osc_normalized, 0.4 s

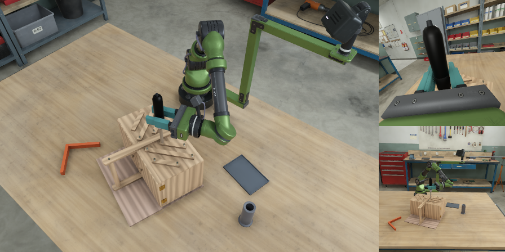R 395 137 1065, 35 -94 -1, -94 -35 0, 34. Camera 813 622 1745, -50 -41 -76, -63 77 0

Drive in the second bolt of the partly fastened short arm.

[-0.001, -0.002, 0.057, 0.000, 0.000, 0.000, 1.00]
